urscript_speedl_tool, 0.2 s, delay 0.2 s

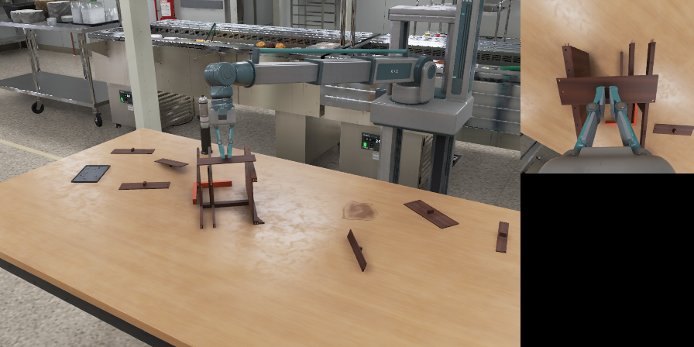R -117 561 1436, 4 97 -23, -99 1 -11, 7. Base. Camera 763, -1 40 92, 100 3 0

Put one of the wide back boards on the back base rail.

speedl(in_tool([-0.001, -0.001, 0.002, 0.00, 0.00, 0.00]), a=5)
rq_move(254)
set_base([0.000, 0.000, 0.00])
